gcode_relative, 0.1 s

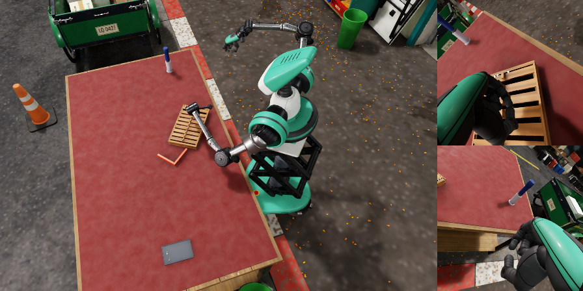R 540 -348 263, 0 0 -100, 97 26 0, 2, tips 18 34 106, 18 59 108, 6 43 74, -10 40 66, -21 39 59. L 551 99 72, -6 3 -100, -57 82 6, 0, tips 17 -38 106, 20 -52 107, 6 -43 71, -10 -41 63, -21 -40 57. Base. Camera -162 1129 1579, 27 -49 -83, -89 -46 -2

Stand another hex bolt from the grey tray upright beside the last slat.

T1 G91 G1 X0.0 Y0.0 Z0.0 A0.0 B0.0 C0.0 S1.8
T2 G91 G1 X6.5 Y-17.6 Z0.3 A-0.4 B0.2 C-3.6 S0.0
